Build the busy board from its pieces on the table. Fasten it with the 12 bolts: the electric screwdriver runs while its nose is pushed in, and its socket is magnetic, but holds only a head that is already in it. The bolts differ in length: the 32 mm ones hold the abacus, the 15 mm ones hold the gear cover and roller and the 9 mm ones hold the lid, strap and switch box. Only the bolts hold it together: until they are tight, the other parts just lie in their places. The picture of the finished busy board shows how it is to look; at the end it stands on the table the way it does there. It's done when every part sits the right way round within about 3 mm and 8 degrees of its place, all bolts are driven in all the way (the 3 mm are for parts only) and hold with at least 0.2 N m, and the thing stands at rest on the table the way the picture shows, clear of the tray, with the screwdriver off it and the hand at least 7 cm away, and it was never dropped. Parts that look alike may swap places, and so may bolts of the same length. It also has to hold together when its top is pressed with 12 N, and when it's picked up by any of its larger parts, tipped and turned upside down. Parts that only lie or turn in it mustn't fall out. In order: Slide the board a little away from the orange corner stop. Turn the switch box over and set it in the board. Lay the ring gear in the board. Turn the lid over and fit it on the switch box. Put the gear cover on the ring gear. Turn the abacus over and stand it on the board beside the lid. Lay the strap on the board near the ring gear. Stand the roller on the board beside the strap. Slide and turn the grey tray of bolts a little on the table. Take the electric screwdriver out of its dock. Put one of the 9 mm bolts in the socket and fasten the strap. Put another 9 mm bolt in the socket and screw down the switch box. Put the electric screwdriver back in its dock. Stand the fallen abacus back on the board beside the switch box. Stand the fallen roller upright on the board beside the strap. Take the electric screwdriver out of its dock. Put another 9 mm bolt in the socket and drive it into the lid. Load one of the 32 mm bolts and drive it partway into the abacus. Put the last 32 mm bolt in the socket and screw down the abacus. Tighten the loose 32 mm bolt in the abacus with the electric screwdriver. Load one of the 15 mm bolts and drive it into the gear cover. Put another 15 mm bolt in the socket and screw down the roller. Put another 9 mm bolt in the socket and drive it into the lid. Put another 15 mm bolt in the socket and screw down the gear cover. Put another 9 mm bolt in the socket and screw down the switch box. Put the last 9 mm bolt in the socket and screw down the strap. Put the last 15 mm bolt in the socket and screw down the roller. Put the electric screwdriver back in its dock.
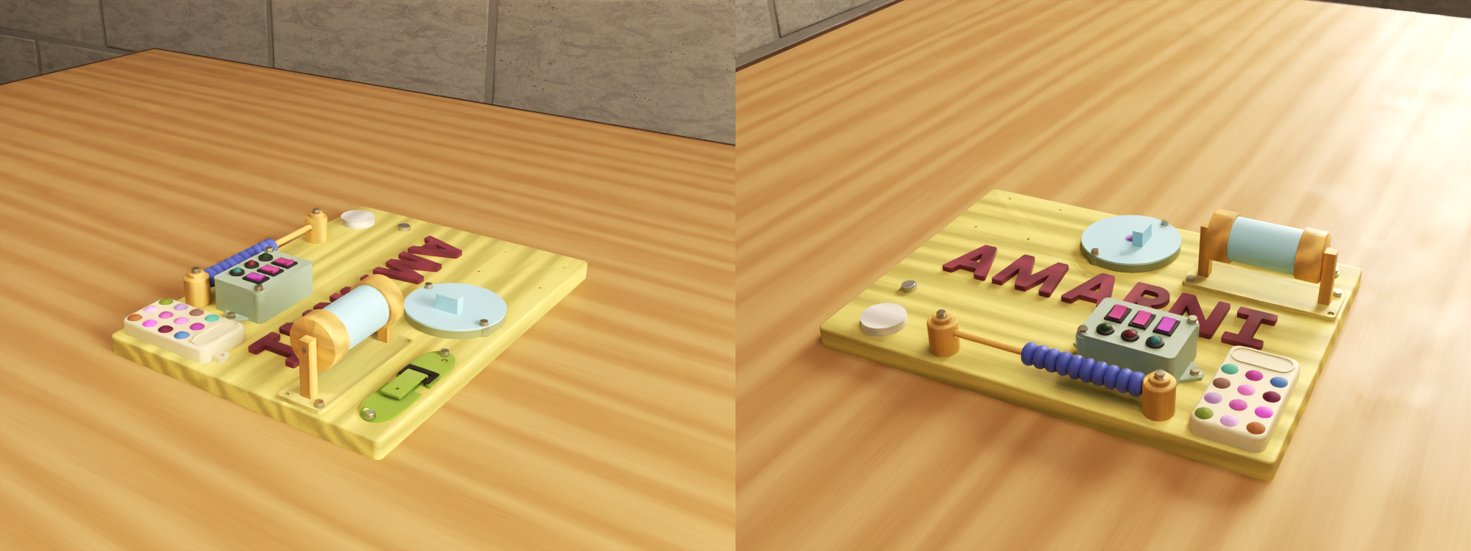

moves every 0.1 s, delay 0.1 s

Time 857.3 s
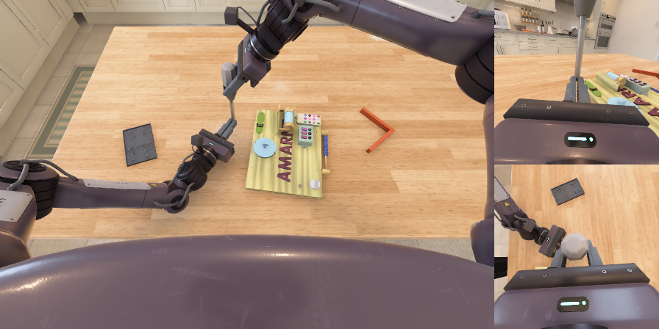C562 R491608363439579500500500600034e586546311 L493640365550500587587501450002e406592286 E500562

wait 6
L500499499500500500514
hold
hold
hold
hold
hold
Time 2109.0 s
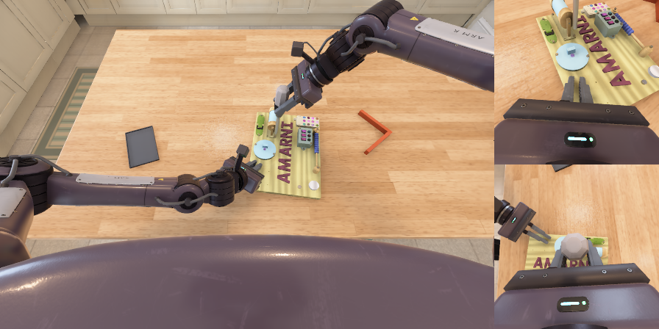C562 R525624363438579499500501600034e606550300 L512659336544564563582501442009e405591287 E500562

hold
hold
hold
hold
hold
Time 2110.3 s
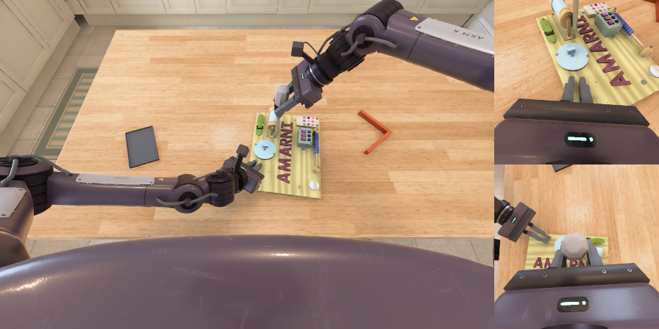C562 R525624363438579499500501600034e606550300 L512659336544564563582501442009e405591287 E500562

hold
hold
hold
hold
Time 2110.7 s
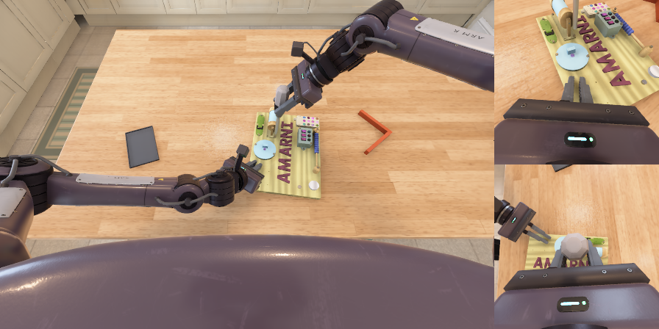C562 R525624363438579499500501600034e606550300 L512659336544564563582501442009e405591287 E500562

hold
hold
hold
hold
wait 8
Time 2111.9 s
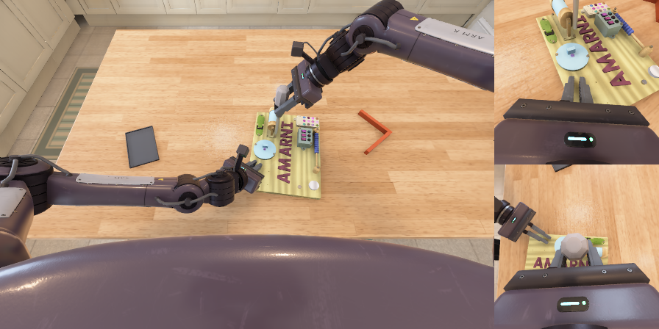C562 R525624363438579499500501600034e606550300 L512659336544564563582501442009e405591287 E500562

hold
hold
hold
hold
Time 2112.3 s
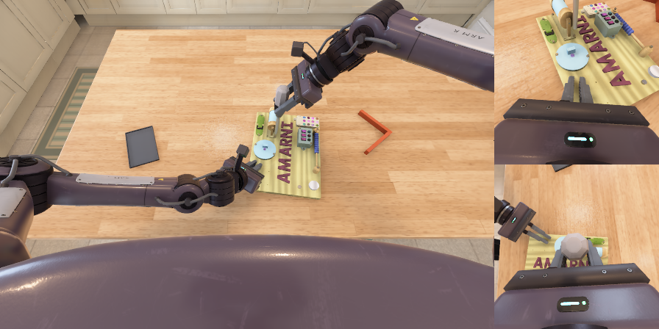C562 R525624363438579499500501600034e606550300 L512659336544564563582501442009e405591287 E500562

hold
hold
hold
hold
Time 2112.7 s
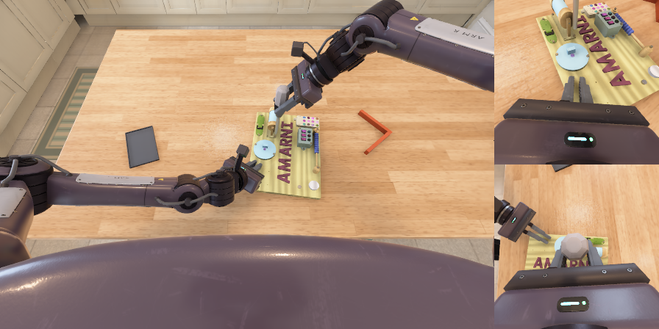C562 R525624363438579499500501600034e606550300 L512659336544564563582501442009e405591287 E500562

hold
hold
hold
hold
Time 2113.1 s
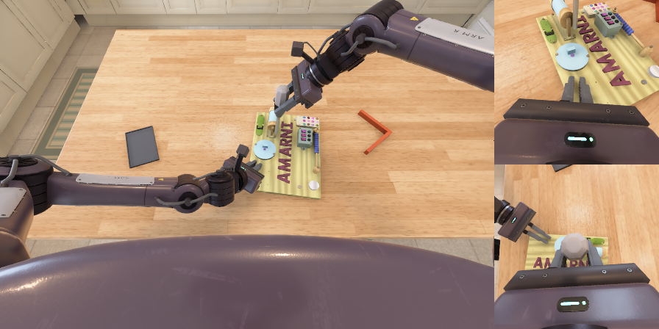C562 R525624363438579499500501600034e606550300 L512659336544564563582501442009e405591287 E500562

hold
hold
hold
hold
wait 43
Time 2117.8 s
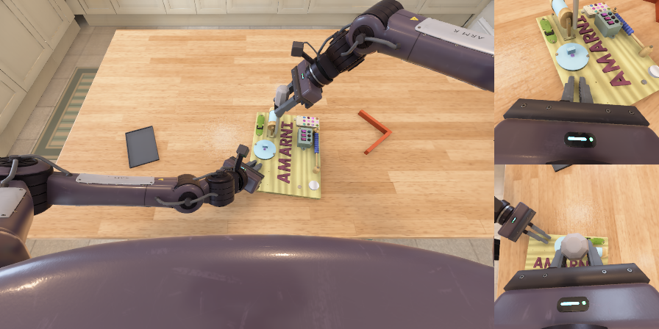C562 R525624363438579499500501600034e606550300 L512659336544564563582501442009e405591287 E500562

hold
hold
hold
hold
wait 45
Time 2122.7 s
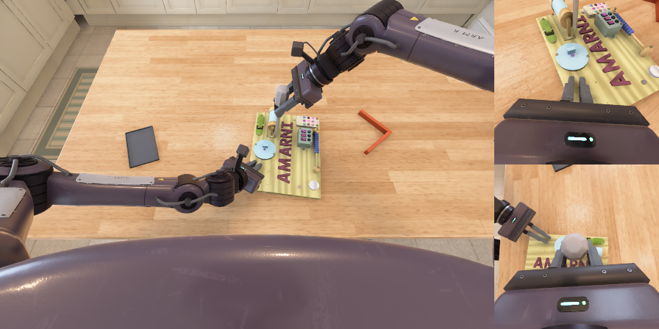C562 R525624363438579499500501600034e606550300 L512659336544564563582501442009e405591287 E500562

hold
hold
hold
hold
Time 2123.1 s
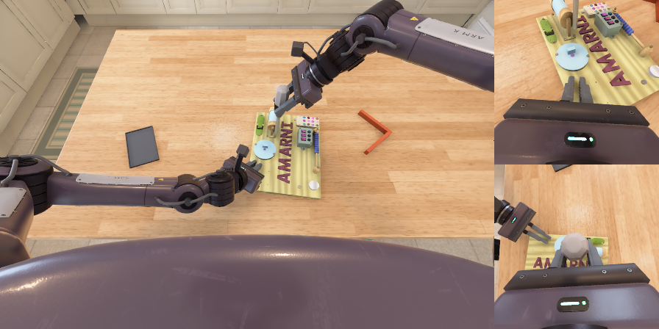C562 R525624363438579499500501600034e606550300 L512659336544564563582501442009e405591287 E500562

hold
hold
hold
hold
hold
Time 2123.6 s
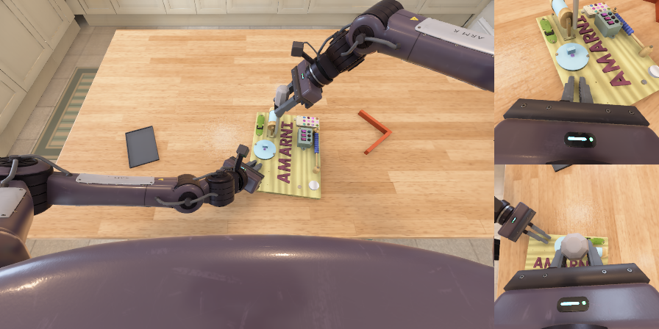C562 R525624363438579499500501600034e606550300 L512659336544564563582501442009e405591287 E500562

hold
hold
hold
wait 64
R500496499 L499502499
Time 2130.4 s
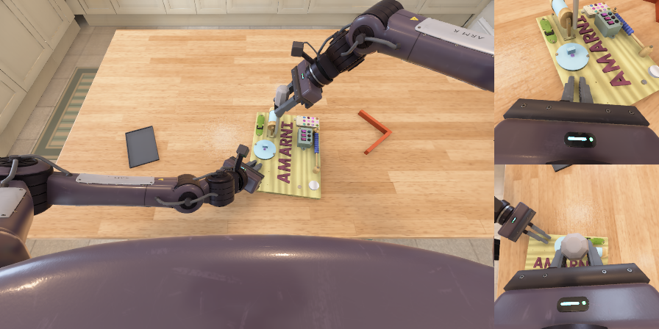C562 R525624363438579499500501600034e606550300 L512659336544564563582501442009e405591287 E500562

R500492499 L499498499
R500485498 L499492499
R500479498e500489500 L500485498
R500474498 L500478498
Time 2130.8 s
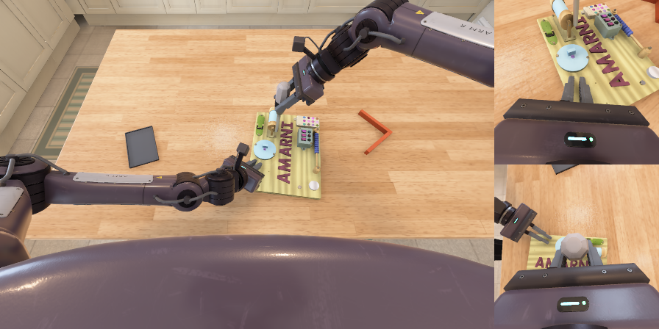C562 R525620362438579499500501600034e606549299 L512656336543565563582501442009e404590287 E500562

R499473498 L500471498
R499474499 L500467499
R500477499 L500467499
R500483499 L499473499
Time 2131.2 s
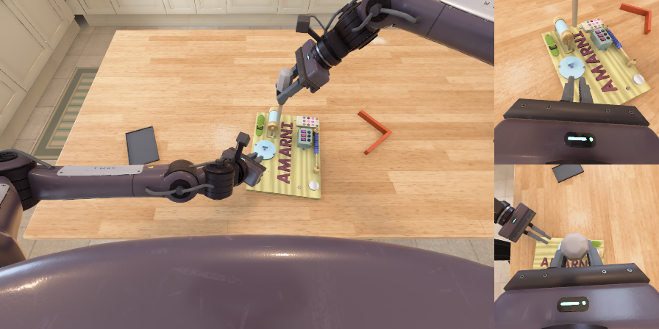C562 R525610363438579499500501600034e607545299 L512644336543565563582501442009e402587287 E500562

R500488499 L499481499
R499493499 L500489500
hold
hold
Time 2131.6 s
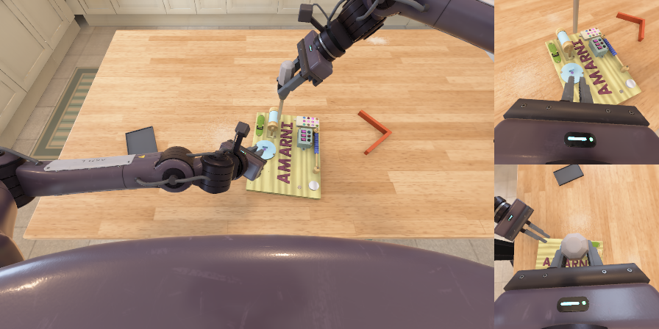C562 R525606363438579499500501600034e607543298 L512637336543565563582502442009e400585287 E500562

hold
hold
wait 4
B500497500
B500492500
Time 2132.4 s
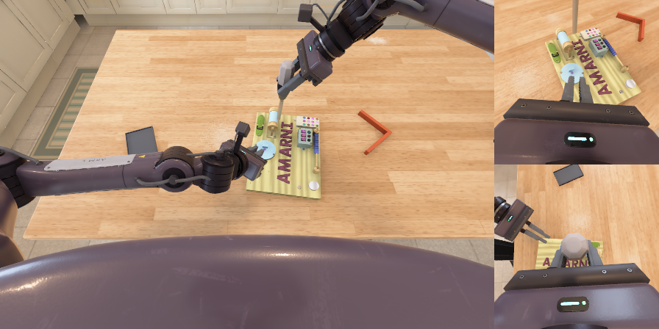C562 R525606363438579499500501600034e607543298 L512637336543565563582501442009e400585287 E500562

B500486500
B500480500
B500473500
B500468500
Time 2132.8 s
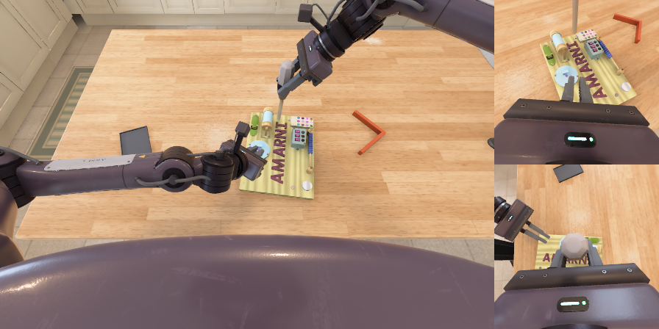C562 R525606363439579499500501600034e606543298 L512637336543565563582501442009e400585287 E500562

B500463499
B500458499
B500453500
B500449500
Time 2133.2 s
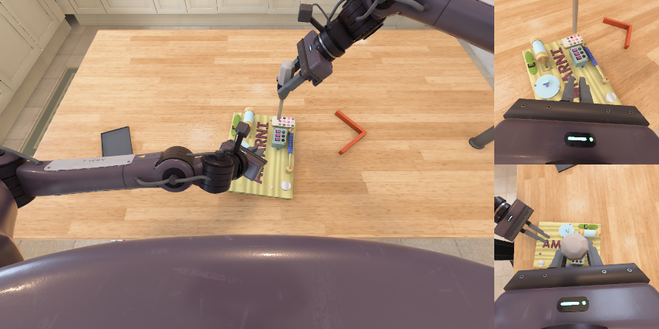C562 R525606363439579499500501600034e605543298 L512637336543565563582501442009e398585287 E500562

B500445500
B500442500
B500439499
B500437499
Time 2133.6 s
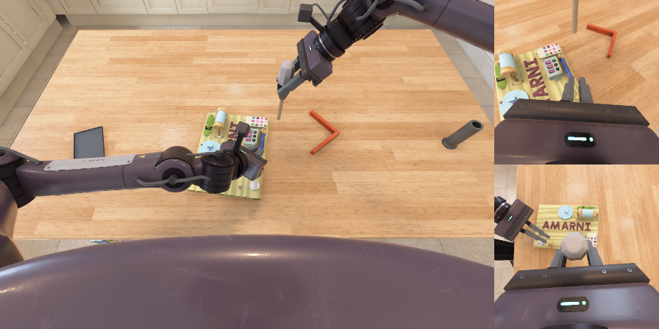C562 R525606363438579499500501600034e604543298 L512637336543565563582501442009e397585287 E500562

B501435500
B501434500
B500432500
B500432499
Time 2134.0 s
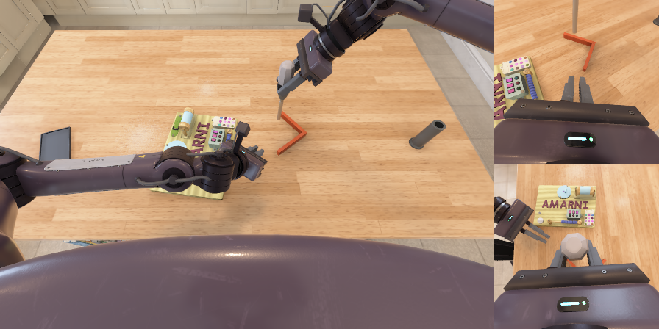C562 R525606363438579499500501600034e603543298 L512637336543565563582501442009e397585287 E500562

L500499498 B500433499
B500435499
B500436500
B500438500
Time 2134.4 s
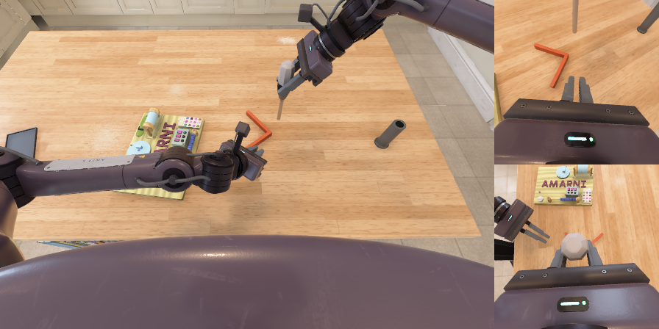C562 R525606363438579499500501600034e603543298 L512637336543565563582502442009e396585287 E500562

B500440500
B500444500
B500448500
B500451499
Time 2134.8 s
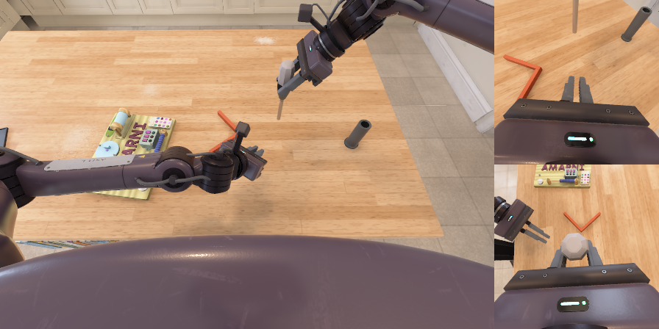C562 R525606363438579499500501600034e603543298 L512637336543565563582502442009e397585287 E500562

R498498498 B500455499
B500461500
B500466500
B500471500
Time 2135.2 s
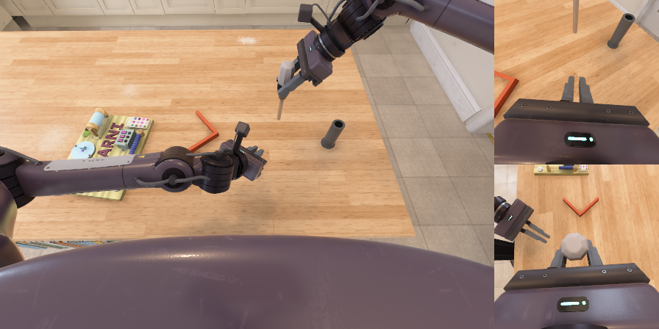C562 R525606363438579499500501600034e604543298 L511637336543565563582502442009e398585287 E500562

B500477500
B500483500
B500489500
hold
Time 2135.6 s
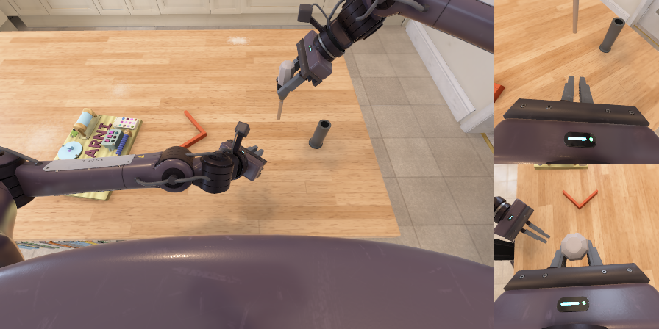C562 R524606362438579499500501600034e606543298 L511637336543565563582502442009e399585287 E500562

hold
hold
hold
hold
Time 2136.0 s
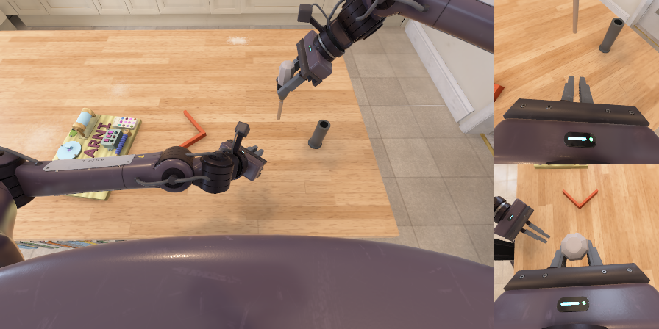C562 R525606362439579499500501600034e607543298 L512637336543565563582501442009e401585287 E500562

hold
hold
hold
hold
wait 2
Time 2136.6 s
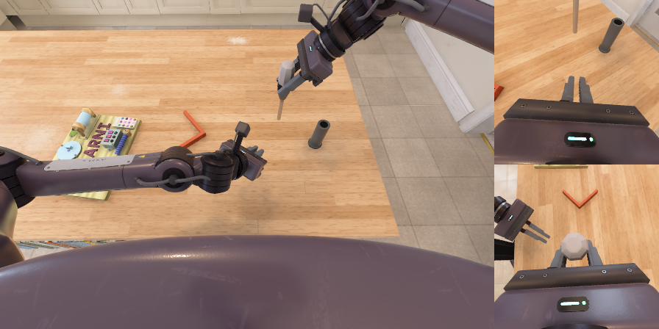C562 R525606363438579499500501600034e607543298 L512637336543565563582502442009e400585287 E500562

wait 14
R503498498500501500500
R508497498500503500500
R516495498500507500500
R524493497500511499500
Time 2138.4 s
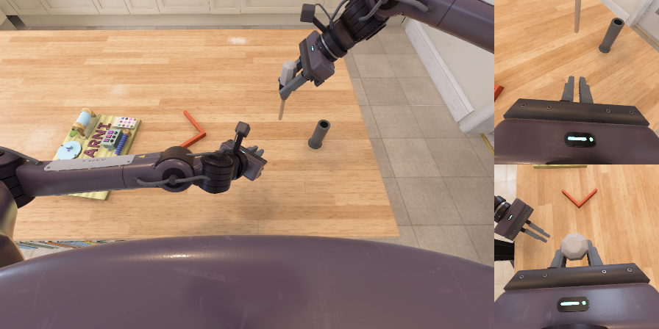C562 R527606362438579500502501600034e609543297 L512637336543565563582501442009e401585287 E500562

R531492495500513499500
R536491496500515499500
R539491496500516500500
R540490497500517500500
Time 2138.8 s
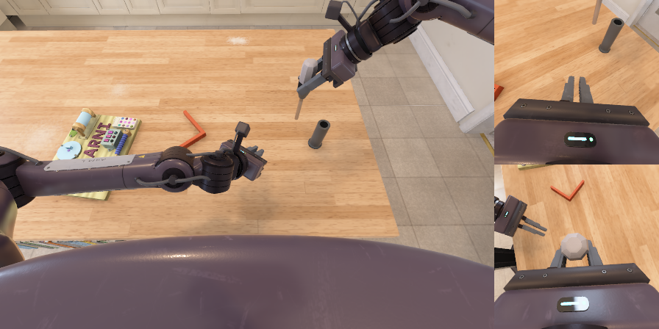C562 R539603361441580512521501598034e618544288 L512637336543565563582502442009e400585287 E500562

R537493497500516500500
R531496497500513501500
R523500498500510501500
R515504499500506500500
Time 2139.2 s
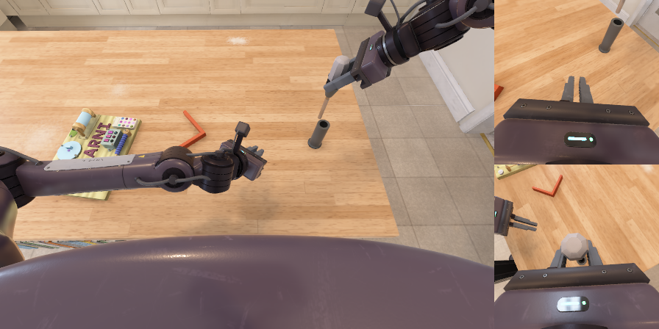C562 R555601361445579526544501590034e626546276 L512637336543565563582502442009e400585287 E500562

R507506498501503500500
R501506498
R499503499e499498502
R499500499 Le501500500
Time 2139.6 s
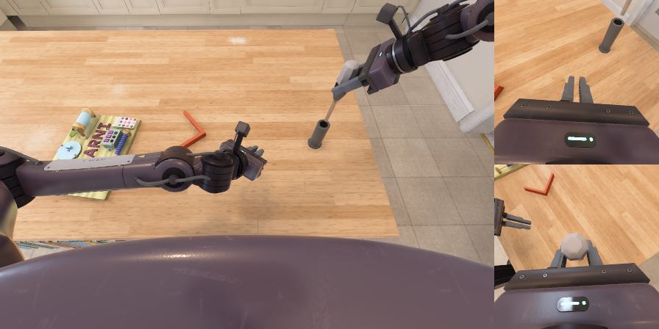C562 R560604360446579530549501587034e628547272 L512637336543565563582502442009e400585287 E500562

Re499498503
Le500503501
Re499497502
Le500505500
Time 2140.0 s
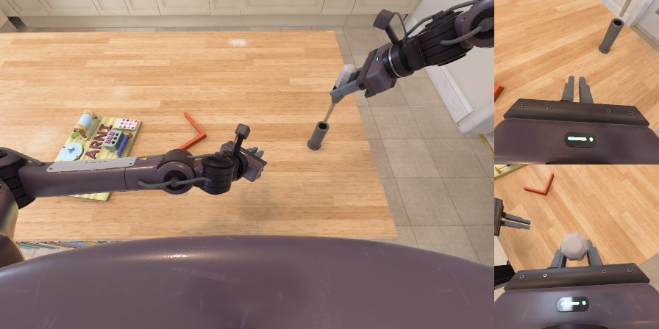C562 R560605361446579530549500587034e628549272 L512638336543565563582502442009e400585287 E500562

R499496499e499496502
hold
hold
hold
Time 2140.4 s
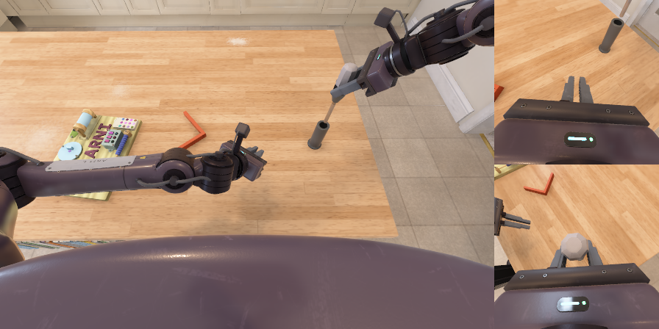C562 R560605360446579530549501587034e628547272 L512638336543565563582502442009e400585287 E500562

hold
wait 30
R499499499
R499502498
R500508498
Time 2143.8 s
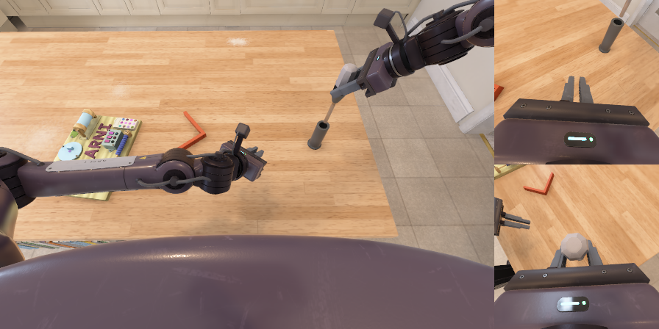C562 R560606361446579530549501587034e628547272 L512638336543565563582502442009e400585287 E500562

R500515498
R500521498
R501528498
R501531498
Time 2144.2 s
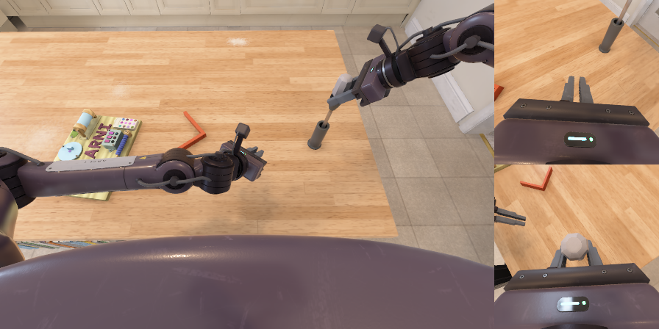C562 R560614360446579530549501587034e628549272 L512638336543565563582502442009e400585287 E500562

R499530498
R498525499
R499518499
R499511498
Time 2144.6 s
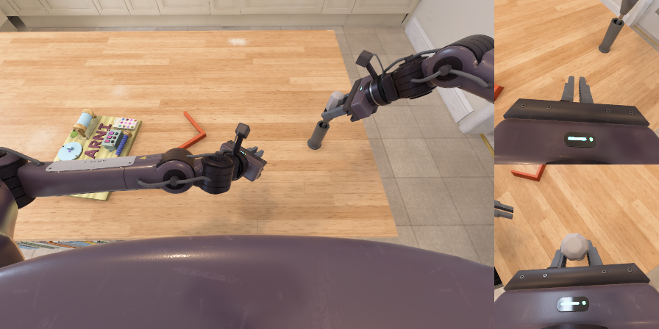C562 R560627360446579530549501587034e627553273 L512638336543565563582502442009e400585287 E500562

hold
hold
R499498499
hold
hold
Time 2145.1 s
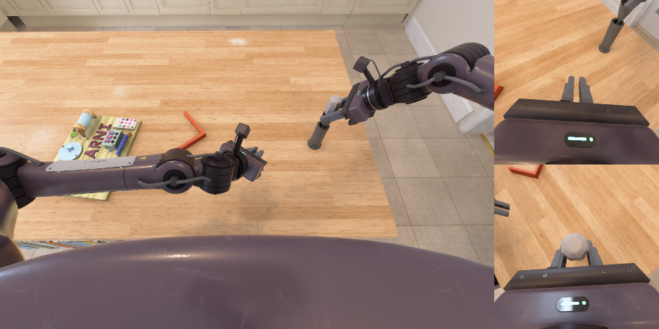C562 R560629360446579530549501587034e627554273 L512638336543565563582502442009e400585287 E500562

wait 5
R499499499
R499501499
R499503499
R499504498
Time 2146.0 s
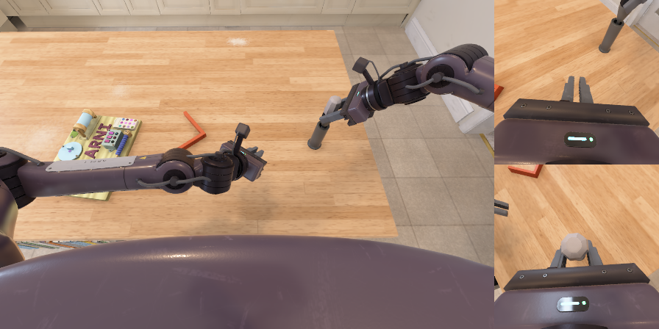C562 R560630360446579530549501587034e627554273 L512638336543565563582502442009e400585287 E500562

R499504498
R499503498
R500503499
R500503499499501499500
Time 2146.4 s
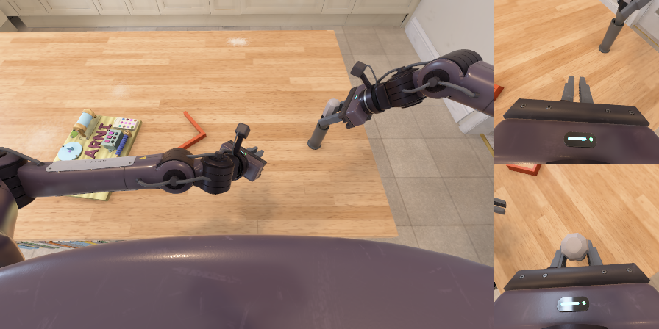C562 R560633360446579530549501587034e627555274 L512638336543565563582502442009e400585287 E500562

R500504499
R500504498
R500504498
hold
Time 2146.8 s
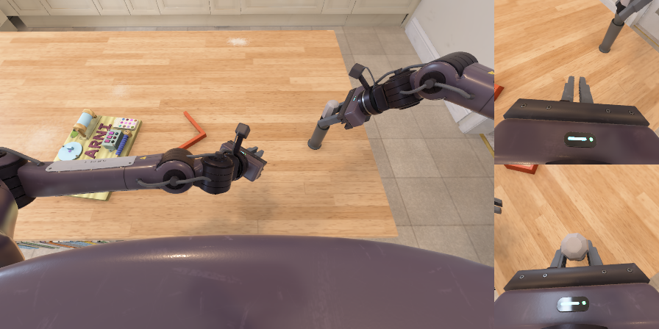C562 R560634360447579530550501587034e627556274 L512638336543565563582502442009e400586287 E500562

R500498498500500500500
hold
hold
hold
